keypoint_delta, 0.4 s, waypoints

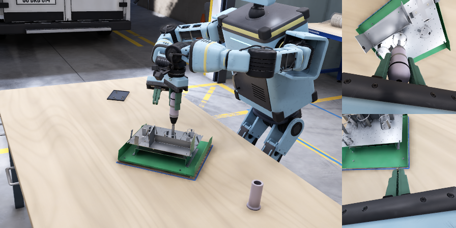R -32 657 1691, -10 66 -74, -99 -2 12, 2. L 48 558 1412, 2 100 1, -46 0 89, 36. Base. Camera 1546, 2 39 92, 100 -6 0

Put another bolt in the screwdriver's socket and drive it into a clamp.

R500500500495500500504500499 L499466502517499470484500534
